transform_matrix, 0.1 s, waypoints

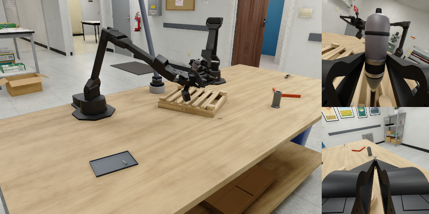R 508 -71 202, 41 89 -18, 90 -43 -7, 2. L 207 120 169, 34 -94 6, -88 -30 37, 35. Camera 1199 -960 512, -71 59 -37, 64 77 0
right matrix: 0.139 0.901 0.411 0.508 0.133 -0.428 0.894 -0.071 0.981 -0.069 -0.179 0.202; gripper: 0.002
left matrix: 0.331 -0.879 0.342 0.207 0.178 -0.298 -0.938 0.120 0.927 0.371 0.058 0.169; gripper: 0.035

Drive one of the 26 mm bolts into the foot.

right matrix: 0.071 0.875 0.479 0.507 0.076 -0.483 0.872 -0.031 0.995 -0.025 -0.101 0.209; gripper: 0.000
left matrix: 0.331 -0.879 0.342 0.215 0.178 -0.298 -0.938 0.121 0.927 0.371 0.058 0.178; gripper: 0.025
